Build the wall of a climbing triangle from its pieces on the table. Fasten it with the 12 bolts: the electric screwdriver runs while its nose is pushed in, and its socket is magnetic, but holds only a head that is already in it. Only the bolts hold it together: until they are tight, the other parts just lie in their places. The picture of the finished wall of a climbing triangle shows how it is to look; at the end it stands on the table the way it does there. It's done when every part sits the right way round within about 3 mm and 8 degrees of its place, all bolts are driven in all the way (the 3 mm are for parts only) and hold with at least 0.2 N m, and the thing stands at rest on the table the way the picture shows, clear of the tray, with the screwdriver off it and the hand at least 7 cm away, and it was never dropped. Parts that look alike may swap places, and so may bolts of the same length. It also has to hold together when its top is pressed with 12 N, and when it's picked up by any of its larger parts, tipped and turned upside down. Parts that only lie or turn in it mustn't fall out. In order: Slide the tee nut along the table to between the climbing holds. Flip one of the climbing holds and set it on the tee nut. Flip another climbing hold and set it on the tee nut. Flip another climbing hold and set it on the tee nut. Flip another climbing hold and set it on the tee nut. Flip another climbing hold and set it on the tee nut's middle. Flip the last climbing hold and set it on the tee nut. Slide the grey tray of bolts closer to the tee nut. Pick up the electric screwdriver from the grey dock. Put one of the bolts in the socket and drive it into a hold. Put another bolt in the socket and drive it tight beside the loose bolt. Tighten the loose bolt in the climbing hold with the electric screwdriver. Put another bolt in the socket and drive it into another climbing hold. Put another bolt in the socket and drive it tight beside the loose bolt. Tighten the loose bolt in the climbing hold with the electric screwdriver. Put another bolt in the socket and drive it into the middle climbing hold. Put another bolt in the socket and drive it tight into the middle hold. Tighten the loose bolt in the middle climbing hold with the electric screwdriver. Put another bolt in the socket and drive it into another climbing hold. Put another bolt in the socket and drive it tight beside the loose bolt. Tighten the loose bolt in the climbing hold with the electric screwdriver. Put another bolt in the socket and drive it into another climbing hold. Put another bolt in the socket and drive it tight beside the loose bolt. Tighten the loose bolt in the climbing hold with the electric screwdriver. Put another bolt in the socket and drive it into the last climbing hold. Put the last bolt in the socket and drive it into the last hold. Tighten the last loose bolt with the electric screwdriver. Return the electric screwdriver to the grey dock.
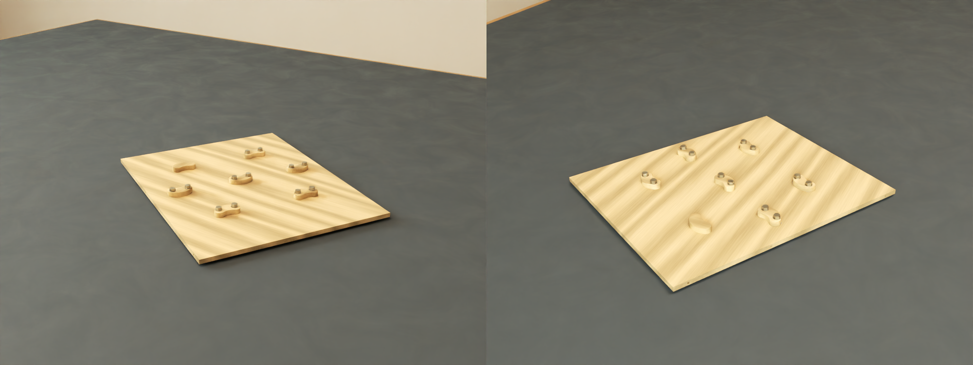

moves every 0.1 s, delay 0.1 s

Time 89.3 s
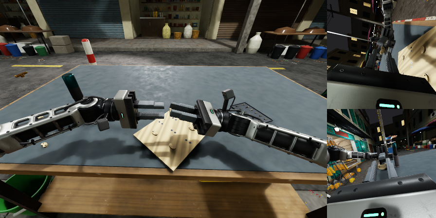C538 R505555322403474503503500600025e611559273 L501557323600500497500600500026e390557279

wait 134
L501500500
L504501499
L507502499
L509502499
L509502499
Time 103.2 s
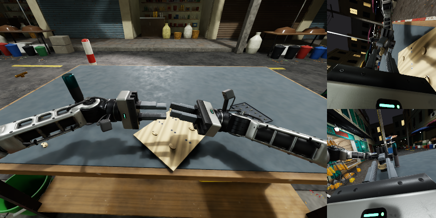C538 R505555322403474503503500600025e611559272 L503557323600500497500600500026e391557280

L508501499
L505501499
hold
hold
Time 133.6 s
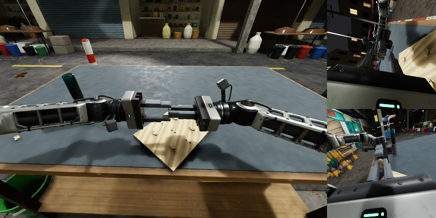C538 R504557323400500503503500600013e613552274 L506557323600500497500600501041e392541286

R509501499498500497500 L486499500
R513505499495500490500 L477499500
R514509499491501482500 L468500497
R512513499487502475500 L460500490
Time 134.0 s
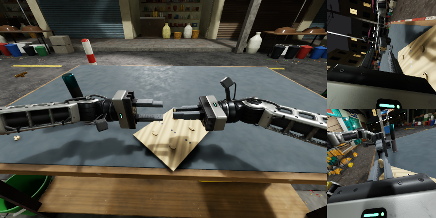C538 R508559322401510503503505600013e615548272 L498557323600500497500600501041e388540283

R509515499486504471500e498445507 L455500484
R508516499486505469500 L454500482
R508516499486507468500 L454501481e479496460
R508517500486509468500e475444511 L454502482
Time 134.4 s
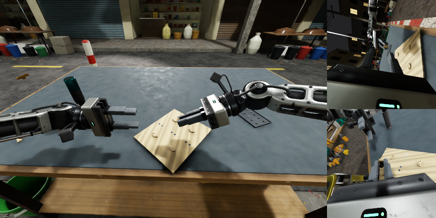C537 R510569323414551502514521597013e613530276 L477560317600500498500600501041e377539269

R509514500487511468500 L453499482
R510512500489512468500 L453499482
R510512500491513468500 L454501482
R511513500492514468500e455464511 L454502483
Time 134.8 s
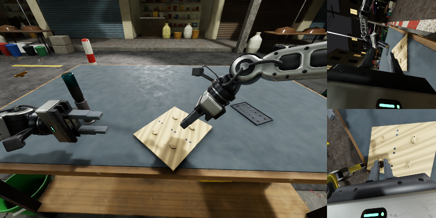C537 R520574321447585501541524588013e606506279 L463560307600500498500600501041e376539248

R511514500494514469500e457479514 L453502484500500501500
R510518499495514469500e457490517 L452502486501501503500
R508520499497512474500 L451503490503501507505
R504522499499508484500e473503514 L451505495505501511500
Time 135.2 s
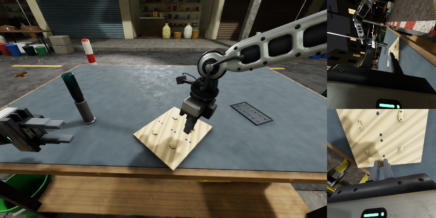C537 R525581321490600500565506576013e587496284 L443561300600503498497600502043e375538235

R502520499500504493500 L452507499507501516497e500501491
R501515500e500512508 L452510505509502521500
R500509500 L451513510511503525500
L452515516512505529500
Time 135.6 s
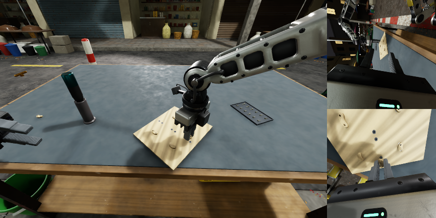C537 R526588321501600500569499572013e580498289 L422564300596529498471595513043e375537230

L452517521512507532500
L451516524512508534500
L451515525512509534500
L452514525511511534500
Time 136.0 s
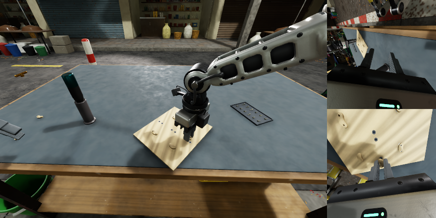C538 R522586322500600500570500571013e576496290 L397568310572569497435569532043e370534240

R500500500 L452513525509512535500
L452512525507513535500e504494524
Re501501501 L453514525506513533500
L456516524505512531500e505496518
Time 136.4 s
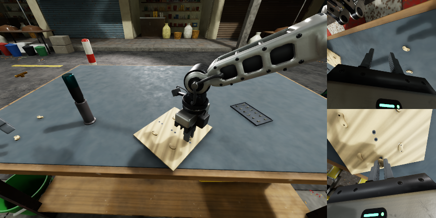C538 R522586322500600500570500572013e576496290 L376574320530595498419527552043e372533250

L465521518503510525500
L479525511502506515500
L491526505501503507500
L497519502
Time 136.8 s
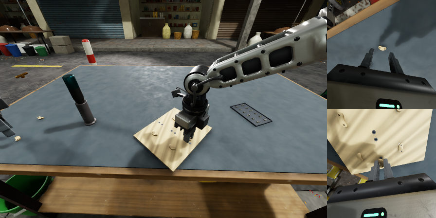C538 R522587322500600500570500572013e576497291 L364585326501600500421501561043e373533255

L500510501
L500505501500500500500
hold
L500500500
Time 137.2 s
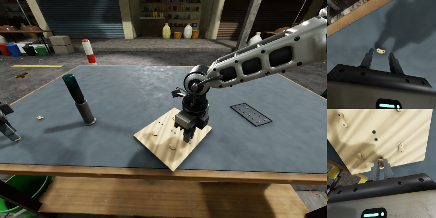C538 R522587322500600500570500572013e576497291 L363588327500600500421500562043e373534255

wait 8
R500501500
R500503500
R501505499500499500500
R501506499
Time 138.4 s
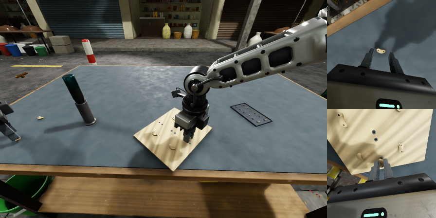C538 R522588322500600500570500572013e576497291 L363588327500600500421500562043e373534255

R501506500500499500500
R500506501
R500505501
R500504500
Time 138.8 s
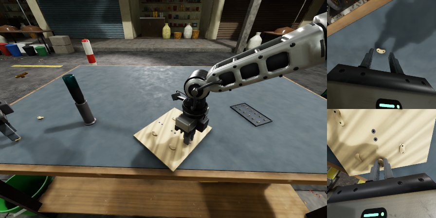C538 R522590322500600500569500573013e576499292 L363588327500600500421500562043e373534255

R500504500e503507503
R500505499
R500500500e498497499
hold
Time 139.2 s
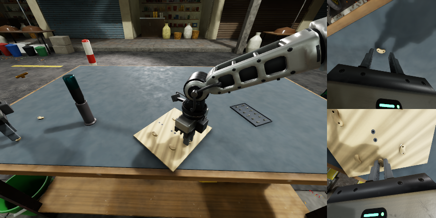C538 R522591322500600500569500573013e577500292 L363588327500600500421500562043e373534255

hold
hold
hold
hold
hold
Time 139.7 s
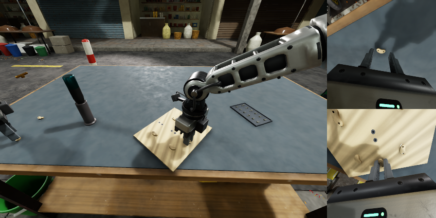C538 R522591322500600500569500572013e576499292 L363588327500600500421500562043e373534255

hold
hold
hold
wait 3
R500500500500500500514
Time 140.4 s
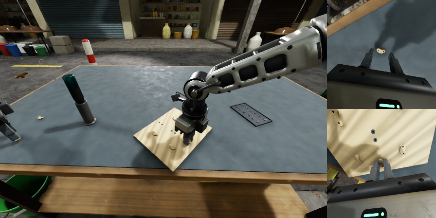C538 R522591322500600500569500572013e576499292 L363588327500600500421500562043e373534255

R500500499500500500511
hold
hold
hold
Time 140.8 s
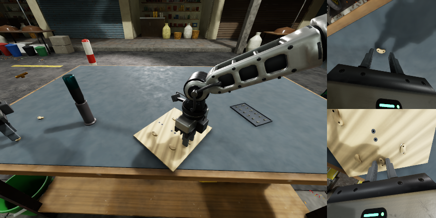C538 R522591321500600500569500573024e576499292 L363588327500600500421500562043e373534255

hold
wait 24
L500501500
L500503500
L500505499
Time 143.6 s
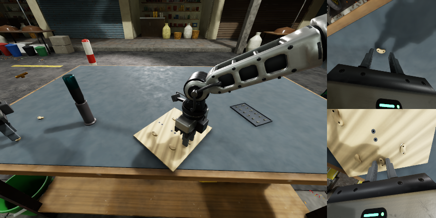C538 R522591321500600500569500572024e576499292 L363589327500600500421500562043e373534255

L501506499500501500500
L501506499
L501505500
L500505500
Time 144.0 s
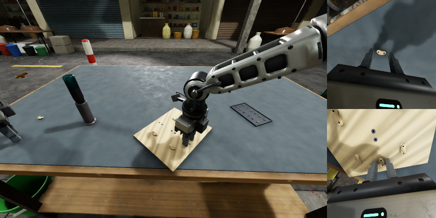C538 R522591321500600500569500572024e576499292 L364591326500600500422500562043e373535255

L501505500
L501506500
L500506500
L500500500
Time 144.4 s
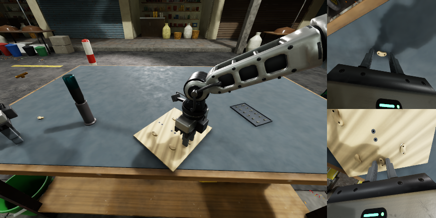C538 R522591321500600500569500572024e576499292 L364593326500600500422500563043e373535255

hold
hold
hold
hold
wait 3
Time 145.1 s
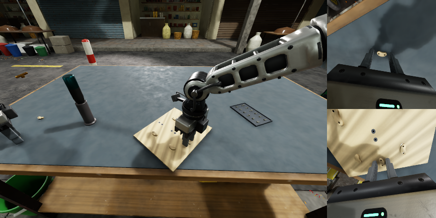C538 R522591321500600500569500572024e576499292 L364593326500600500422500562043e373535255

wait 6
L500500500500500500460
L500500500500500500460
L500500500500500500466
hold
hold
R500496500 L500496500
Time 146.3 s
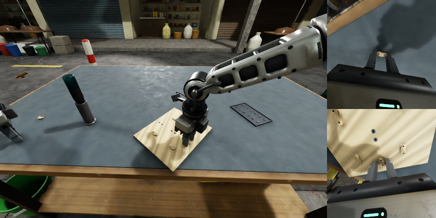C538 R522591321500600500569500572024e576499292 L364593326500600500422500562026e373535255

R500491500 L500492500
R500482501500498504500 L501484500
R499475501501495510505 L503477500
R500475501502491519500 L515474496
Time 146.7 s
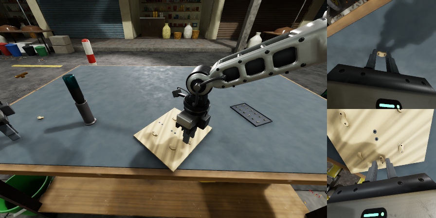C537 R527585322496600500567502574024e583498291 L369588327500600500422500562026e378534255

R499478500503487528497 L529477491
R501481500505485533500 L539482488
R502482500507486534500 L543486487
R502482500509487533500 L545489487
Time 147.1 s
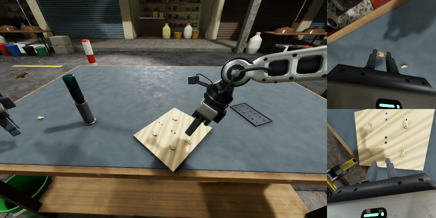C538 R522576322456590501547522586026e600506282 L377579322499600501422499563026e372533251

R502482500511487533500 L545489487
R501482500512489534500 L547489488
R501482501513490534500 L548489488
R501481501515492533500e514538482 L549490490499499496500
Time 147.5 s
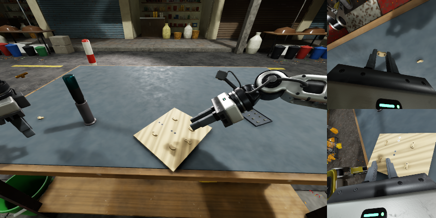C538 R523568321418558502519523595026e617526271 L397574317499600501422499562026e372533250

R499480501516494533500 L548490492499498493500e503496511
R492480502516496532500 L550490494499496490500
R484482502515497530500 L552491496499494486500
R475489502510498520500 L553494499498493481500
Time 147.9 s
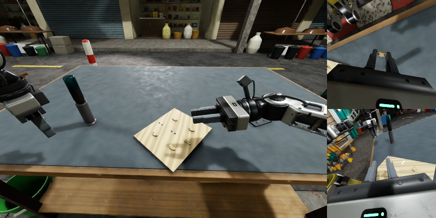C538 R521561322401514503504505600026e621541265 L418570314510599500420508559026e373532255

R469494501504499509500 L554492502497491476500
R473498500 L555492504495490472500
R482500500 L555493506494489469500
R491500500 L554493509492488468500
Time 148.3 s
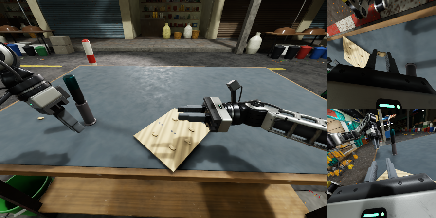C538 R510558323400500502502500600026e616550270 L441567314544590498421540547026e374533259

L552493511491489467500
R499500500 L550492512490490466500e503508508
L549491512489491466500
L548490513488492466500
